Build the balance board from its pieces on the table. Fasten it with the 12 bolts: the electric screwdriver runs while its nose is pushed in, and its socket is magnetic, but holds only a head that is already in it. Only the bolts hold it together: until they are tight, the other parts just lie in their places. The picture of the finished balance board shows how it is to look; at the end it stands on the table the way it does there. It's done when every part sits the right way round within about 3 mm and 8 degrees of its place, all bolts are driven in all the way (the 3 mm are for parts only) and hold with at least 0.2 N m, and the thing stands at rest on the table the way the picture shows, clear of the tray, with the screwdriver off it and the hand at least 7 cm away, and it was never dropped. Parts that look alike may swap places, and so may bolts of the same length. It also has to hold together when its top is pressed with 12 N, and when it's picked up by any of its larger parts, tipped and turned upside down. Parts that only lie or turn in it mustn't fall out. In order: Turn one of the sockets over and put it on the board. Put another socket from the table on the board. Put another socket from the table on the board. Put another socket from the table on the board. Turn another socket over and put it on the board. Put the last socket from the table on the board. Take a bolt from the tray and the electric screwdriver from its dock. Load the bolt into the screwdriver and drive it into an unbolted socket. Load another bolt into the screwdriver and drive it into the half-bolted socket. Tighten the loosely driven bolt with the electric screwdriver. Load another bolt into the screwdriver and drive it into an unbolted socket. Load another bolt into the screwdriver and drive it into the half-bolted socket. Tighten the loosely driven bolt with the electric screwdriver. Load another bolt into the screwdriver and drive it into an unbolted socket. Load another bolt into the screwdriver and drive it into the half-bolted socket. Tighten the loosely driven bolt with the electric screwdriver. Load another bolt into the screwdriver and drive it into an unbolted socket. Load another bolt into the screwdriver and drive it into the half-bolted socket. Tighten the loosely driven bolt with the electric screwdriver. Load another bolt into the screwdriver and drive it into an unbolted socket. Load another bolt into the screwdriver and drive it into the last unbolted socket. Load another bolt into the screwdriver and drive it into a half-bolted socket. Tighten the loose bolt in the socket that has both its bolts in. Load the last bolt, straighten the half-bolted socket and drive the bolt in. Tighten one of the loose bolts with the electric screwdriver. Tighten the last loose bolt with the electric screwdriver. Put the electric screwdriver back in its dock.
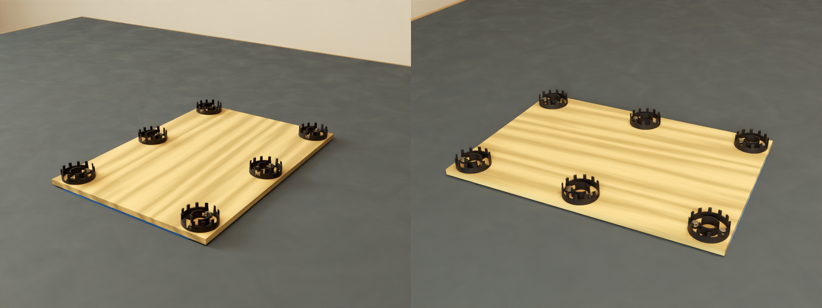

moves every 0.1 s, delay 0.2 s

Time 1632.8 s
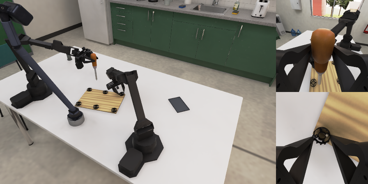C538 R470712516528595511409530472036 L435644511593522470470499405037

R501496502500501502500
R501496502500501503500
R502497502
R502497502500500503500
hold
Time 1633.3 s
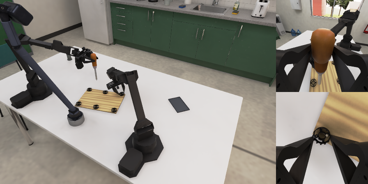C538 R470712516526596510408528472036 L435644511593522470470499405037

hold
R502497503501501502500
hold
hold
hold
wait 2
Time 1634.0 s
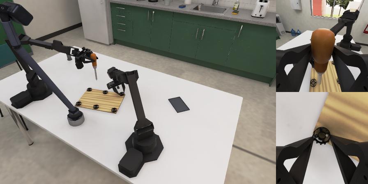C538 R470712516525596510408527472036 L435644511593522470470499405037

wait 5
R502496503501500501500
hold
hold
hold
hold
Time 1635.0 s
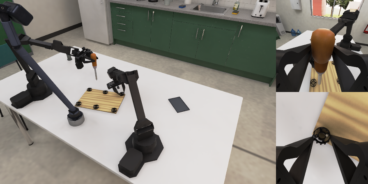C538 R470712516525596510408527472036 L435644511593522470470499405037

hold
hold
hold
hold
hold
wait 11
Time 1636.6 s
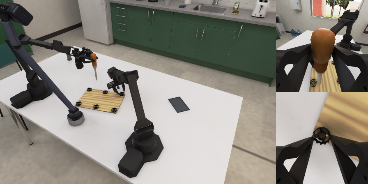C538 R470712516525596510408527472036 L435644511593522470470499405037

hold
R502495503
R502494503502500502500
R502493503502500503500
R502492503
R502491504502500504500
R502490504
R502489505502500504500
R502488504502501504500
